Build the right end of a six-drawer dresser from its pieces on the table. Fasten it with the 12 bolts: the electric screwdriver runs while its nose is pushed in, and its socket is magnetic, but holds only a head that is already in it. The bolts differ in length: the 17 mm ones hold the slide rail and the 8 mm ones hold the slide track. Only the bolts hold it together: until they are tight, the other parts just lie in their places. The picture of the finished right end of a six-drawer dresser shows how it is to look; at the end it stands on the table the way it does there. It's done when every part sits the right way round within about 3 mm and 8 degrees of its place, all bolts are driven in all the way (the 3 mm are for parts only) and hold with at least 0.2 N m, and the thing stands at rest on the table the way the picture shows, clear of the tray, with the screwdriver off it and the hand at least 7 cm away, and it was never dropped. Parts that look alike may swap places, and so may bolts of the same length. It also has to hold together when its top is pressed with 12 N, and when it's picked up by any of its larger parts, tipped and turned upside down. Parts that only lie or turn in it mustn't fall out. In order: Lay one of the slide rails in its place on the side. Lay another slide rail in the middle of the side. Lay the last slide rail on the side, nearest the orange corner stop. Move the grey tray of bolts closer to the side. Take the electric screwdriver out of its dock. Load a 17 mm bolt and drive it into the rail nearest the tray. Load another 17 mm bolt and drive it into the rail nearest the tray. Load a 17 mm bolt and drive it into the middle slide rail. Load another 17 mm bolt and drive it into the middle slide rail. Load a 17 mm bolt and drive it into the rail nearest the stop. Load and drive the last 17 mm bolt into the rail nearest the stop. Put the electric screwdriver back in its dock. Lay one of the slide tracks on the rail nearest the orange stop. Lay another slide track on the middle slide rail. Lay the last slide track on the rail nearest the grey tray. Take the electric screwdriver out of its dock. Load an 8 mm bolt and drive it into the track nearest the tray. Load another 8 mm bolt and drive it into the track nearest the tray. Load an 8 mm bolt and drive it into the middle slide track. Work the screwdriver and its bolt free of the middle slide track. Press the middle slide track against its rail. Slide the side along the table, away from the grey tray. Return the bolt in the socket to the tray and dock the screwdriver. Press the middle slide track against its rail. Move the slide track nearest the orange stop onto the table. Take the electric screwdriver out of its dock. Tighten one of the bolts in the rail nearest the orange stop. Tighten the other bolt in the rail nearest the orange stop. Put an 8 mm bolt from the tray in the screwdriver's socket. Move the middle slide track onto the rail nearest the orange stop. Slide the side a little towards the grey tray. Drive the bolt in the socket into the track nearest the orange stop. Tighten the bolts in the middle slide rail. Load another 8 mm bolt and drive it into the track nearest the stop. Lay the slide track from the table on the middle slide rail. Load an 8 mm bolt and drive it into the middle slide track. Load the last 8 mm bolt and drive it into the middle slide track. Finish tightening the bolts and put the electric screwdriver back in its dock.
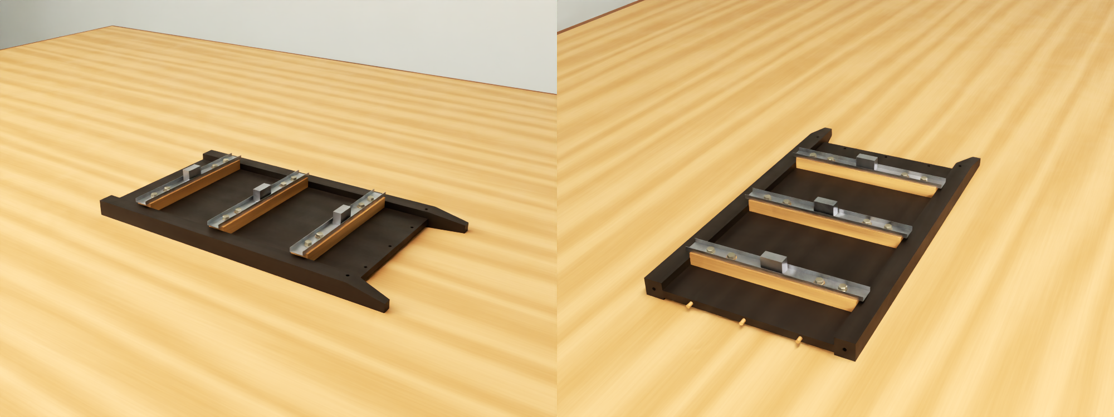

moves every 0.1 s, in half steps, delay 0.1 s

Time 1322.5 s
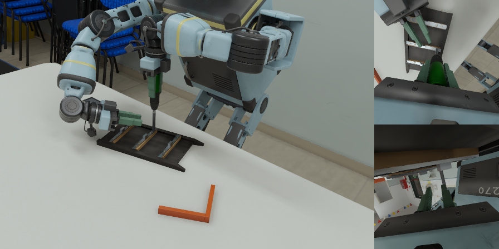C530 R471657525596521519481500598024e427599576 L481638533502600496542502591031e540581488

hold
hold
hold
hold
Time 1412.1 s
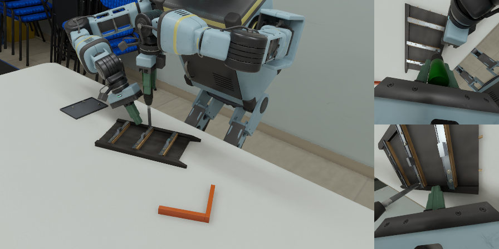C530 R468670543550584480421554529000e402619620 L477635534502600502529497596031e539581488

hold
hold
hold
hold
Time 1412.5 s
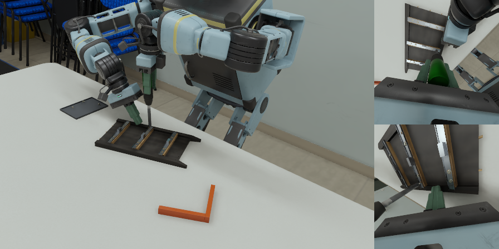C530 R468670543550584480421554529000e402619620 L477635534502600502529497596031e539581488

hold
hold
hold
hold
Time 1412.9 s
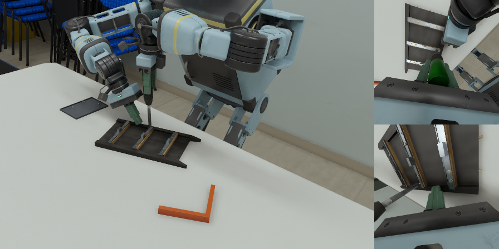C530 R468670543550584480421554529000e402619620 L477635534502600502529497596031e539581488

hold
hold
hold
hold
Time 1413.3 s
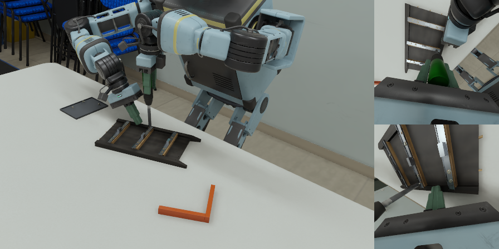C530 R468670543550584480421554529000e402619620 L477635534502600502529497596031e539581488

hold
hold
hold
hold
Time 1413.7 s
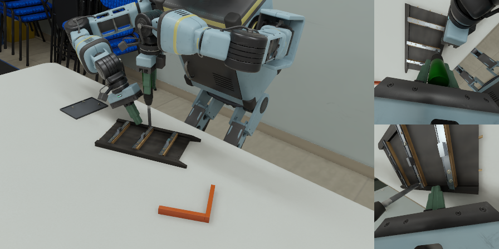C530 R468670543550584480421554529000e402619620 L477635534502600502529497596031e539581488

hold
hold
hold
R500534500 L498492497
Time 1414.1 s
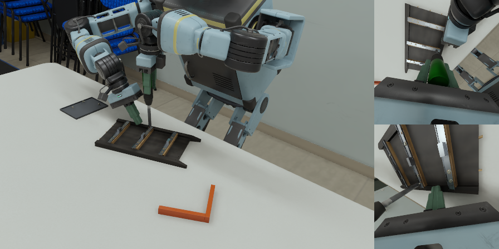C530 R468670543550584480421554529000e402619620 L477635534502600502529497596031e539581488

R500530500 L498482497498500501500
R500526500 L496474498
R500520500 L496472498498500501500
R500516500 L496472498497500502500
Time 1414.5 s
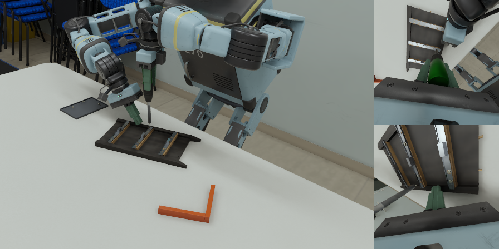C530 R468670543550585480421553529000e402619620 L476631534501600501529498596031e539579489

R500512500 L499472498
R500508500 L500480500
R500506500
R500498500
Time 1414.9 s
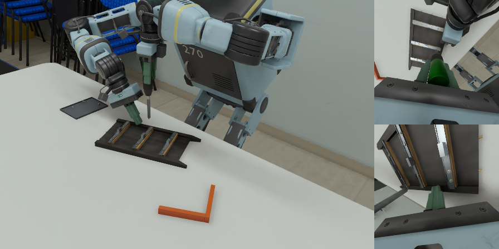C530 R468670543549585481420553530000e402618619 L476626533500600500529500596031e539576489

R500490500
R497482500
R493482501
R479480506
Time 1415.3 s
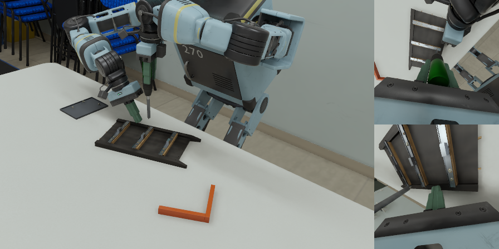C530 R468668543549585481420552530000e402617619 L476626533500600500529500596031e539576489

R464478513
R457476516
R454476516
R457478513
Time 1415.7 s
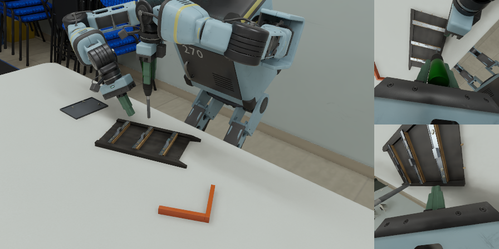C530 R460663545549585481420552530000e400615624 L476626533500600500529500596031e539576489

R465482510
R477488506
hold
R498500501
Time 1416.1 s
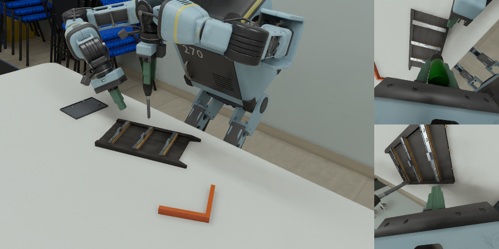C530 R454660547549585481420552530000e398612629 L476626533500600500529500596031e539576489

hold
hold
hold
hold
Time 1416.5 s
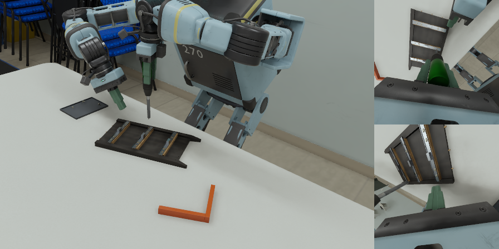C530 R454660547549585481420552530000e398612629 L476626533500600500529500596031e539576489

hold
hold
hold
hold
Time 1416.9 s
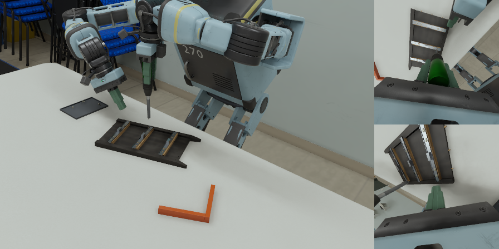C530 R454660547549585481420552530000e398612629 L476626533500600500529500596031e539576489

hold
hold
hold
hold
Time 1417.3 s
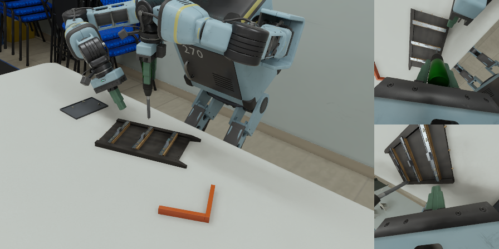C530 R454660547549585481420552530000e398612629 L476626533500600500529500596031e539576489

hold
hold
hold
hold
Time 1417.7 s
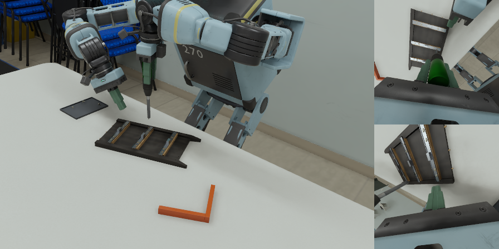C530 R454660547549585481420552530000e398612629 L476626533500600500529500596031e539576489

hold
hold
hold
hold
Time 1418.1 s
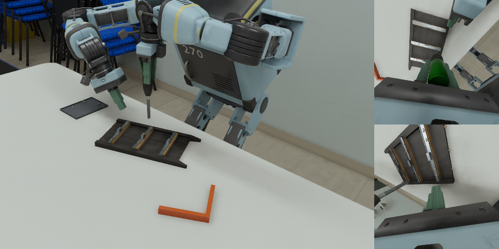C530 R454660547549585481420552530000e398612629 L476626533500600500529500596031e539576489

hold
hold
hold
hold
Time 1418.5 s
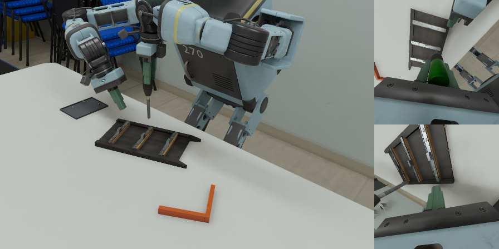C530 R454660547549585481420552530000e398612629 L476626533500600500529500596031e539576489

hold
hold
hold
hold
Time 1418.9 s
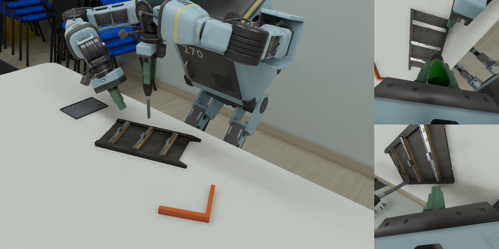C530 R454660547549585481420552530000e398612629 L476626533500600500529500596031e539576489

hold
hold
hold
hold
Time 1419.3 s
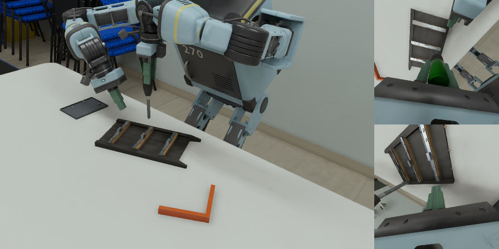C530 R454660547549585481420552530000e398612629 L476626533500600500529500596031e539576489

hold
hold
hold
hold
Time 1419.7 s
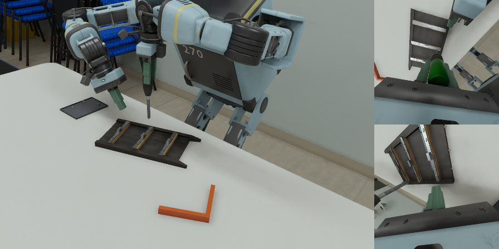C530 R454660547549585481420552530000e398612629 L476626533500600500529500596031e539576489

hold
hold
hold
hold
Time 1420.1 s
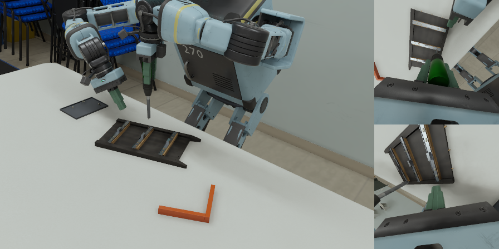C530 R454660547549585481420552530000e398612629 L476626533500600500529500596031e539576489

hold
hold
hold
hold
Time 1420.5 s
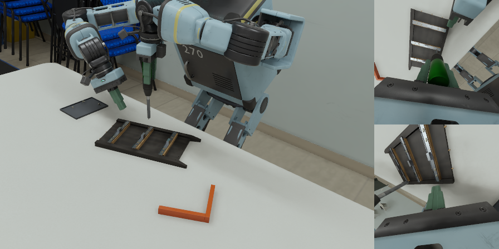C530 R454660547549585481420552530000e398612629 L476626533500600500529500596031e539576489

hold
hold
hold
hold
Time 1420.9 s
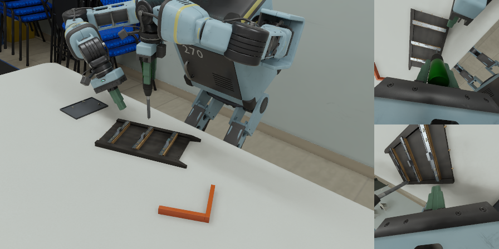C530 R454660547549585481420552530000e398612629 L476626533500600500529500596031e539576489

hold
hold
hold
hold
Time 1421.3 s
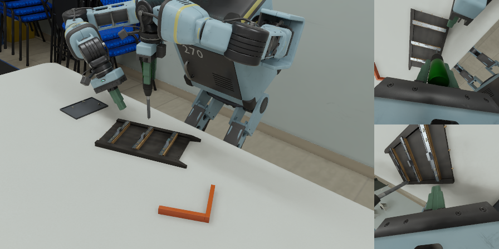C530 R454660547549585481420552530000e398612629 L476626533500600500529500596031e539576489

hold
hold
hold
hold
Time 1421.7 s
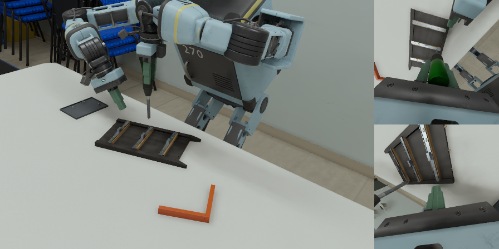C530 R454660547549585481420552530000e398612629 L476626533500600500529500596031e539576489

hold
hold
hold
hold
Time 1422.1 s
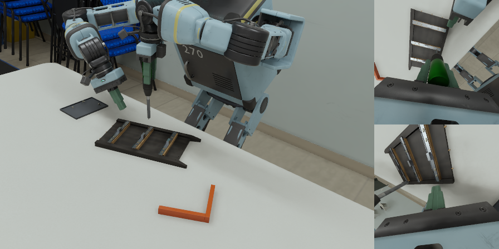C530 R454660547549585481420552530000e398612629 L476626533500600500529500596031e539576489

hold
hold
hold
hold
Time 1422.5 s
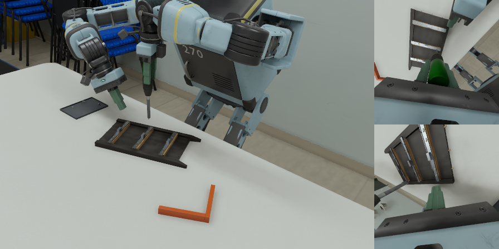C530 R454660547549585481420552530000e398612629 L476626533500600500529500596031e539576489

hold
hold
hold
hold
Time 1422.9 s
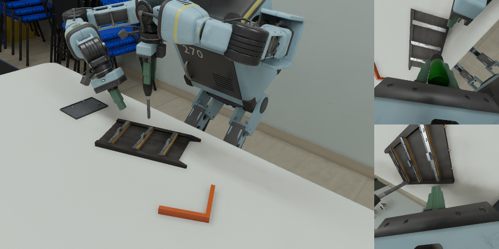C530 R454660547549585481420552530000e398612629 L476626533500600500529500596031e539576489

hold
hold
hold
hold
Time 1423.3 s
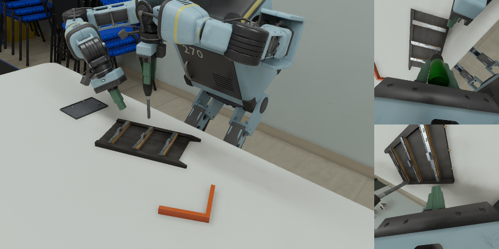C530 R454660547549585481420552530000e398612629 L476626533500600500529500596031e539576489

hold
hold
hold
R500500500500500500540
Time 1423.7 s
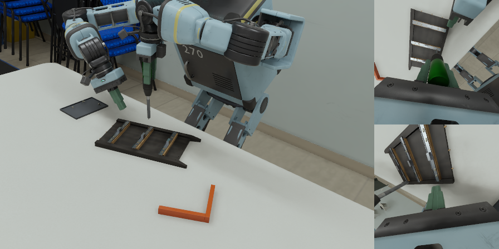C530 R454660547549585481420552530000e398612629 L476626533500600500529500596031e539576489

R500496497500508497540 L498498497498494501500
R503492495499518493540 L494498492498484501500
R504486492500530487540e498496520 L489498489500472503500
R504482489501540482500 L483500488500462503500
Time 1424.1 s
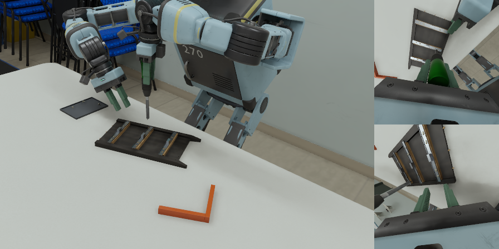C530 R454659547550583476425555537042e398612630 L475626532500600499521501598031e539576489

R506480488501546476500 L479500486500458503500
R506480488501548472500 L479502486500456503500
R506476488502548470500 L480500485498454504500
R507476487503546468500 L480500485498454504500
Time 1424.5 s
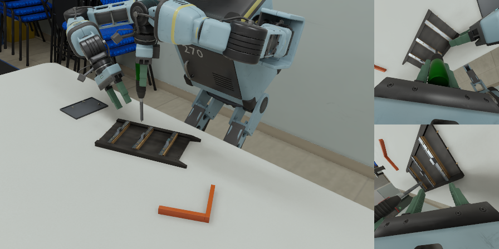C530 R455654544553574460453566559060e398613637 L471627529498600499490501599031e538575490

R507476487503544465500 L480500485500454503500
R505476486503542462500e501502527 L482500484500456503500e495492504
R505476486502540460500 L485500487500464503500
R505476486504538459500 L488500491501472504500
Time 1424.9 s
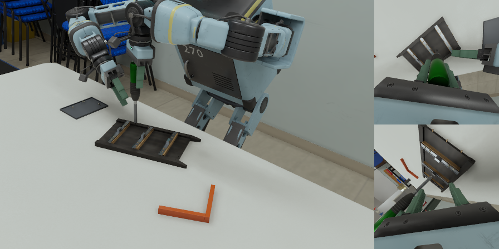C530 R456649541555561444493571570060e398614643 L467627526496600497457501590031e537574491

R505476486504536456500 L493500495500482503500
R505476486503534455500
R504476489503530452500 L500498500500500500500
R504476489505528451500
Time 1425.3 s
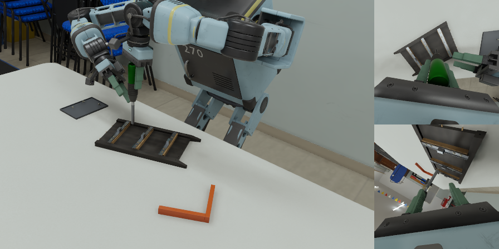C530 R457644538556545430534564568060e399616648 L466627525495600496448501585031e537574491

R503476488505526451500 L500498500
R504476489503524449500
R504476492504520446500
R504476492504518446500
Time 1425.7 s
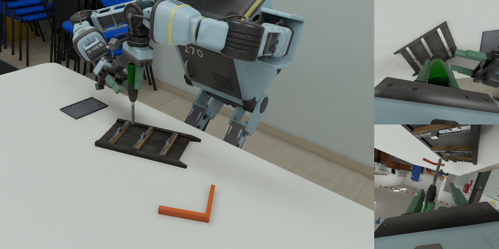C530 R458639535555526421567542561060e400620651 L466627525495600497448500586031e537574491

R504476492502514448500
R504476492502512448500
R501480492503508455500
R502484493501506466500
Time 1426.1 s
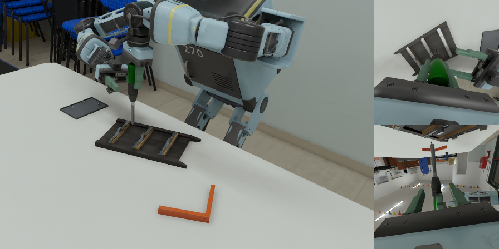C530 R459633534553507416584510554060e404628653 L466627525495600497448500586031e537574491

R502490496500504480500
R502496499
R500500500499500498500
hold
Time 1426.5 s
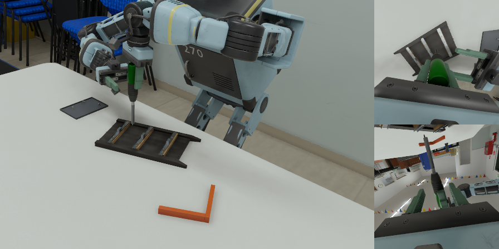C530 R459632533552500415585500552060e407634653 L466627525495600497448500586031e537574491

hold
hold
hold
hold
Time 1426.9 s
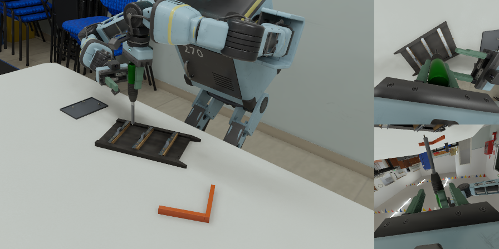C530 R459632533552500415585500552060e407635653 L466627525495600497448500586031e537574491

hold
hold
hold
hold
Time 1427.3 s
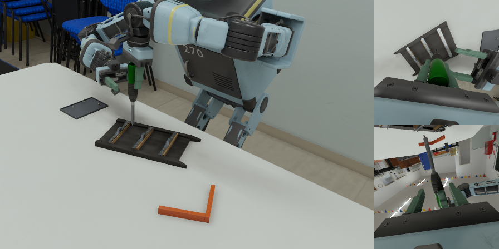C530 R459632533552500415585500552060e407635653 L466627525495600497448500586031e537574491

hold
hold
hold
hold
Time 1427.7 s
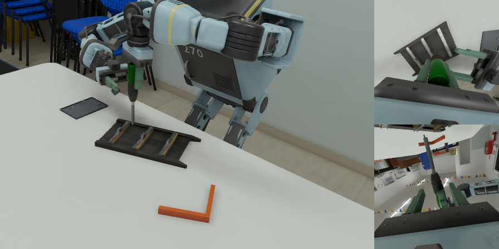C530 R459632533552500415585500552060e407635653 L466627525495600497448500586031e537574491

hold
hold
hold
hold
